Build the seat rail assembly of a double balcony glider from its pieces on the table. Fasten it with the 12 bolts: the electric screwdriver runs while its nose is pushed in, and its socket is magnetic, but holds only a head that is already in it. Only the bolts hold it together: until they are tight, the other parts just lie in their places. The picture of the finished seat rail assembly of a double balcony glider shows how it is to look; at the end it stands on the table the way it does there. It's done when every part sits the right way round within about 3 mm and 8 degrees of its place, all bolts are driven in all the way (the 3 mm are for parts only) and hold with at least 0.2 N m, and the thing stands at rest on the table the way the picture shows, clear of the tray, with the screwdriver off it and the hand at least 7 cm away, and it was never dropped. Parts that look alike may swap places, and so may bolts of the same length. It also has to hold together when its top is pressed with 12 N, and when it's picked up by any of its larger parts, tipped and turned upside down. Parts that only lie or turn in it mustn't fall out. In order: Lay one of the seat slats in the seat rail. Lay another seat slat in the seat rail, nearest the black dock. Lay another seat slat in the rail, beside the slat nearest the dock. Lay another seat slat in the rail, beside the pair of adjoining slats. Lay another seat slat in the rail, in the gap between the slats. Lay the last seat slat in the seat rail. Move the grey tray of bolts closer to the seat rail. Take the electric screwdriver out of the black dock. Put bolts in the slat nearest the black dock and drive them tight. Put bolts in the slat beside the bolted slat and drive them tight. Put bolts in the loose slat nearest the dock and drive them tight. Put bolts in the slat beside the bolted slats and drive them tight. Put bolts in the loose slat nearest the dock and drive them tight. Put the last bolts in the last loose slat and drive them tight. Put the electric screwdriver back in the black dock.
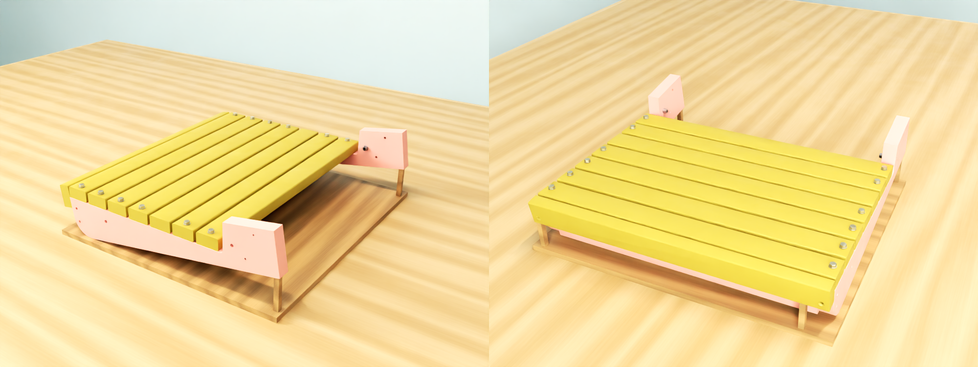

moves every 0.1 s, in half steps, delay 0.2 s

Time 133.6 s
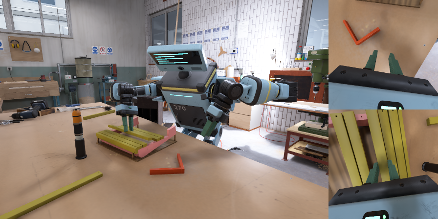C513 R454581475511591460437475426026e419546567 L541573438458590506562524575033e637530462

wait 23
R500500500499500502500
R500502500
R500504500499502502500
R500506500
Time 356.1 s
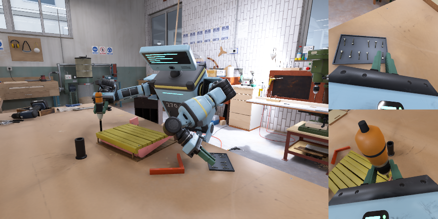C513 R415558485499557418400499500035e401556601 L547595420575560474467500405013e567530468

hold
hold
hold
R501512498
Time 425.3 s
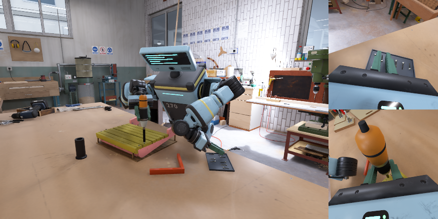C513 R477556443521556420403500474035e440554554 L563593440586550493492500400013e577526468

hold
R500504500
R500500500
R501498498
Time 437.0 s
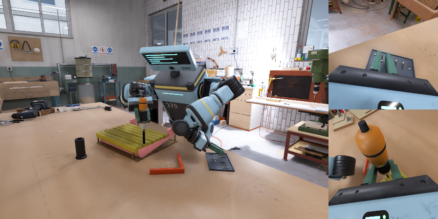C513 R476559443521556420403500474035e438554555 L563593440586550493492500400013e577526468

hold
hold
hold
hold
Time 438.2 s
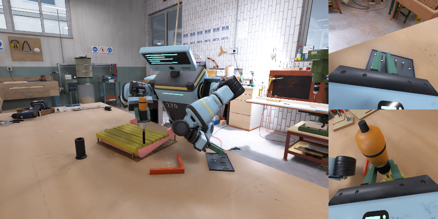C513 R476558443521556420403500474035e439553555 L563594440586550494493500400013e577526468

R464468533500516500500
R448480545500524500500
R434486553500530500500
R428484558500534500500
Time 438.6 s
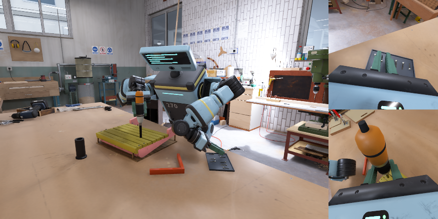C513 R469552449512556418401500486035e432551559 L563593440586550493492500400013e577526468

R423486562500536500500
R423488562500536500500
R424492560500536500500
R424496560500536500500
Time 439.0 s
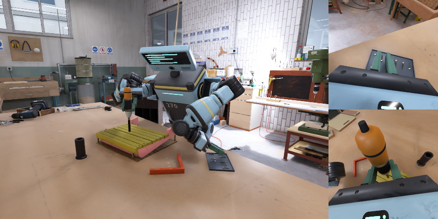C513 R453549462490556418401500512035e422552567 L563593440586550493493500400013e577526468

R425502561500534500500
R425504561500534500500
R427502560500536500500
R428502561502536501500
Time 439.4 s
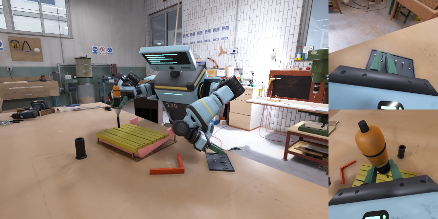C513 R437549475470556423407501537035e415553575 L563593440586550493493500400013e577526468

R436506554502530501500
R445510546500524500500
R460512532500518500500e483502522
R478512519500512500500
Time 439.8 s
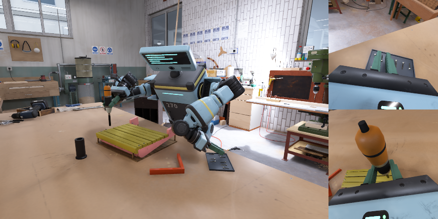C513 R422551487453556432418500557035e410554582 L563593440586550493493500400013e577526468

R491510508
R497508500
R500508500
R500506500
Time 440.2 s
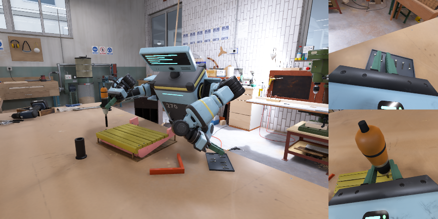C513 R419553489450557435421500561035e409555584 L563593440586550493492500400013e577527468

R500504500
R500504500
R500504500
R500502500
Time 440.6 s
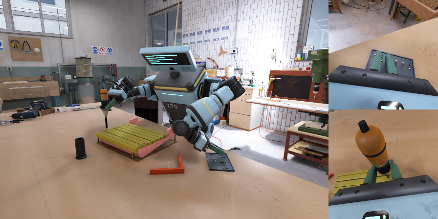C513 R419555489450557435421500561035e409556584 L563593440586550493492500400013e577527468

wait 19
R500500503
R497500508
R494502511
R494500511
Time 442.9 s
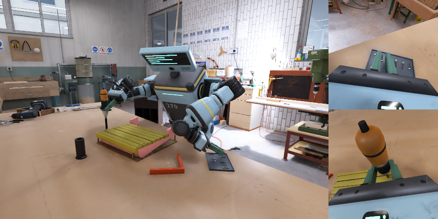C513 R419555489450557435421500561035e408556585 L563593440586550493492500400013e577527468

R496500509
R498500506
R500502503
R502504501
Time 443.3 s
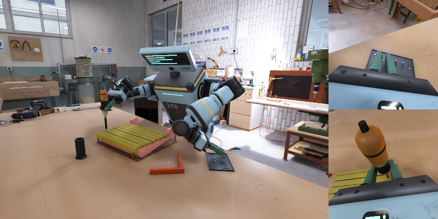C513 R418556491450557435421500561035e407557587 L563593440586550493492500400013e577527468

R502504501
hold
hold
hold
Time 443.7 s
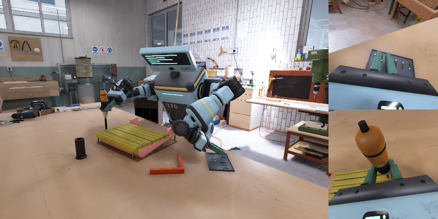C513 R418557492450556434421500561035e407557587 L563593440586550493492500400013e577527468

hold
hold
hold
hold
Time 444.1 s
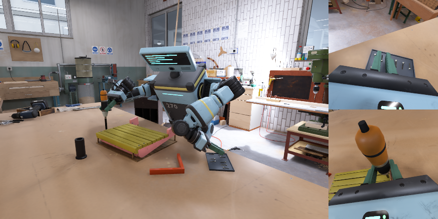C513 R418557492450556434421500561035e407557587 L563593440586550493492500400013e577527468

hold
hold
hold
hold
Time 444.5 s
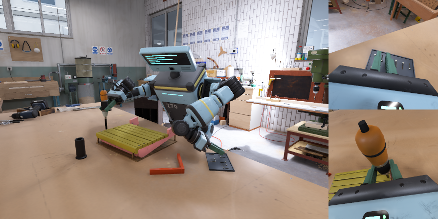C513 R418557492450556434421500561035e407557587 L563593440586550493492500400013e577527468

hold
hold
R500500500
R500498500
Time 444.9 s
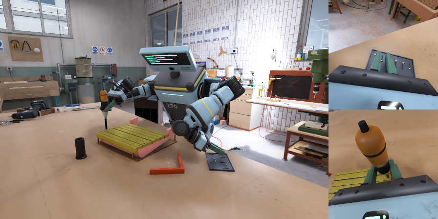C513 R418557492450556434421500561035e407557587 L563593440586550493492500400013e577527468

hold
R500496500
hold
R500498500
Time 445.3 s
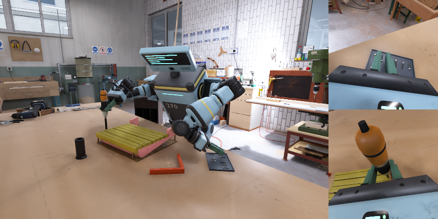C513 R418557492450556435421500561035e407557587 L563593440586550493492500400013e577527468

R502500501
R500502503
hold
hold
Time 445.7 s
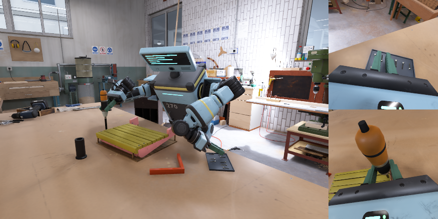C513 R418557492450556434421500561035e407557587 L563593440586550493492500400013e577527468

R500502500
hold
hold
hold
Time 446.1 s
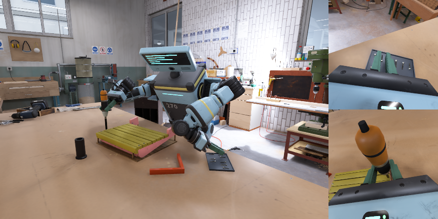C513 R418557492450556434421500561035e407557587 L563593440586550493492500400013e577527468

hold
hold
hold
hold
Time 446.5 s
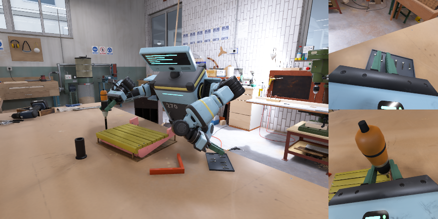C513 R418557492450556434421500561035e407557587 L563593440586550493492500400013e577527468

hold
hold
hold
hold
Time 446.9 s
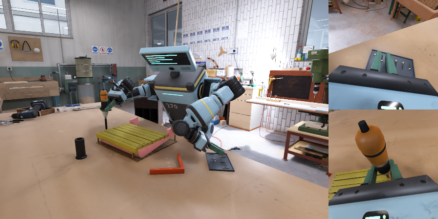C513 R418557492450556434421500561035e407557587 L563593440586550493492500400013e577527468

R498500499
R498498499
hold
hold
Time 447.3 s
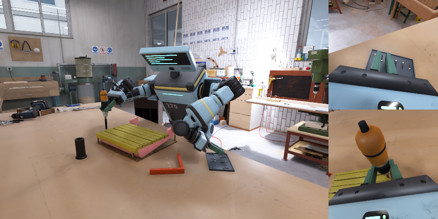C513 R418557492450556434421500561035e407557587 L563593440586550493492500400013e577527468

hold
hold
R500502500
hold
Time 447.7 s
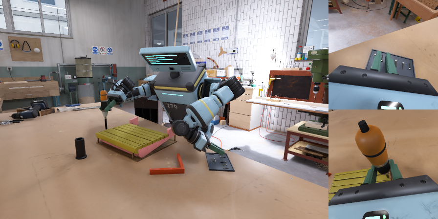C513 R418557492450557435421500561035e407557587 L563593440586550493492500400013e577527468

hold
hold
hold
hold
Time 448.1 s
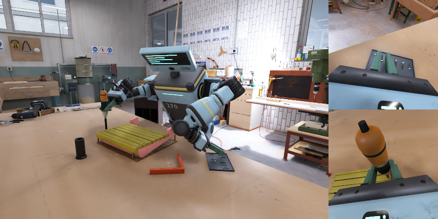C513 R418557492450556434421500561035e407557587 L563593440586550493492500400013e577527468

hold
hold
hold
hold
